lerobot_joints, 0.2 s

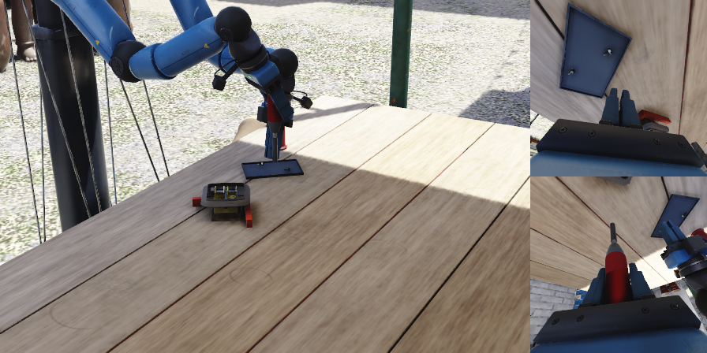R joints 3 42 76 26 -101 -52, 704 -149 238, 25 41 -88, -85 53 0, 38. L joints -19 32 66 14 -92 -104, 597 -22 68, 0 -26 -97, 82 -55 15, 8. Torso joints 660. Base. Camera 1514 -1475 740, -50 77 -39, 84 54 -2
{"right_j1.pos": 2.7, "right_j2.pos": 41.9, "right_j3.pos": 75.8, "right_j4.pos": 26.1, "right_j5.pos": -101.5, "right_j6.pos": -51.9, "right_grip.pos": 40, "left_j1.pos": -19.2, "left_j2.pos": 32.3, "left_j3.pos": 65.6, "left_j4.pos": 14.2, "left_j5.pos": -92.0, "left_j6.pos": -104.2, "left_grip.pos": 9, "t1.pos": 660.2, "forward.pos": 0.0, "left.pos": 0.0, "turn_left.pos": 0.0}

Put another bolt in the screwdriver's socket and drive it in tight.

{"right_j1.pos": 2.6, "right_j2.pos": 41.9, "right_j3.pos": 76.0, "right_j4.pos": 26.1, "right_j5.pos": -101.7, "right_j6.pos": -51.8, "right_grip.pos": 30, "left_j1.pos": -19.5, "left_j2.pos": 32.1, "left_j3.pos": 65.7, "left_j4.pos": 9.9, "left_j5.pos": -93.4, "left_j6.pos": -118.0, "left_grip.pos": 10, "t1.pos": 660.3, "forward.pos": 0.0, "left.pos": -0.1, "turn_left.pos": 0.0}
